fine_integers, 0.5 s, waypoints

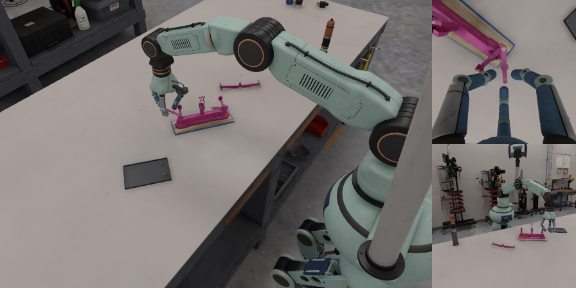R 665 53 87, 0 0 -100, 47 88 0, 31, tips 0 -24 147, 20 12 146, -20 12 146. Base. Camera -14 649 836, 42 -54 -73, -79 -61 -1
66489,5277,8697,7606,30480,41,3141,0,-2407,14657,2040,1153,14644,-2043,1183,14636,0,0,0

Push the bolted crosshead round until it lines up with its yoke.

66572,4759,8676,9150,30049,42,3126,0,-2410,14655,2076,1154,14593,-2109,1230,14635,1,3,1
